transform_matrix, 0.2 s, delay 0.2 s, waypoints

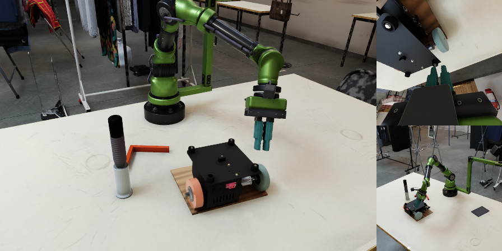R 535 40 151, 38 -28 -89, 50 87 -6, 11. Camera 999 -427 557, -77 42 -49, 47 88 2
matrix: -0.782 0.497 0.375 0.535 0.419 0.866 -0.275 0.040 -0.462 -0.058 -0.885 0.151; gripper: 0.011

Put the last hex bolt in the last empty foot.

matrix: -0.794 0.355 0.493 0.533 0.205 0.920 -0.333 0.060 -0.573 -0.164 -0.803 0.160
